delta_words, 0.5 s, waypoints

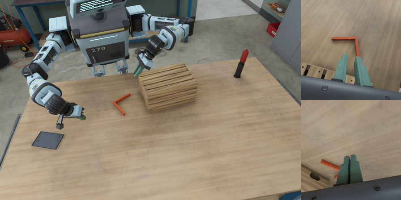R -402 814 650, 24 92 33, -97 20 13, 2. L -116 713 884, -59 78 -24, -38 0 93, 16. Base. Camera 931, -3 73 69, 100 4 0

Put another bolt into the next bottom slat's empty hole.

R right 101 up 41 away 44 tipaway 13 cw 27 tipright 3 close 2 L left 13 up 11 near 51 tipnear 1 tipleft 2
